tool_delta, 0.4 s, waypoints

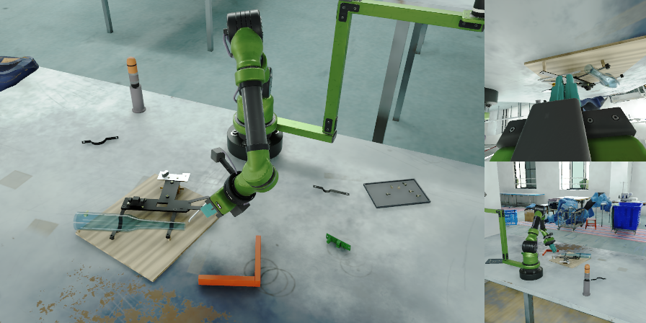R -79 721 780, -52 77 37, -59 -1 -81, 6. Camera 787, 0 60 80, 100 0 0

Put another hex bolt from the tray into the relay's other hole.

R461503526554520581494
